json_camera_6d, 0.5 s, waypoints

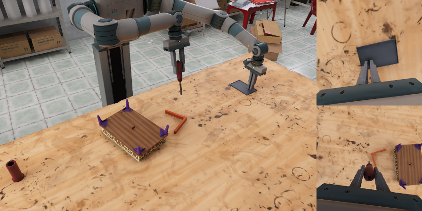R 108 -180 1307, 13 89 44, -83 34 -43, 35. L 591 -119 1616, 3 78 63, -50 -53 68, 8. Base. Camera 1684, 0 -79 -62
{"right": {"position": [0.108, -0.180, 1.307], "rotation": [0.535, 0.312, -0.785, -0.835, 0.339, -0.434], "gripper": 0.035}, "left": {"position": [0.591, -0.119, 1.616], "rotation": [-0.866, 0.330, -0.376, -0.500, -0.532, 0.683], "gripper": 0.008}, "base": [0.000, 0.000, 0.000]}

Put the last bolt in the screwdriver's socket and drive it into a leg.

{"right": {"position": [0.107, -0.181, 1.307], "rotation": [0.535, 0.311, -0.786, -0.835, 0.339, -0.434], "gripper": 0.000}, "left": {"position": [0.590, -0.112, 1.622], "rotation": [-0.866, 0.331, -0.376, -0.500, -0.532, 0.683], "gripper": 0.009}, "base": [0.000, 0.000, 0.000]}
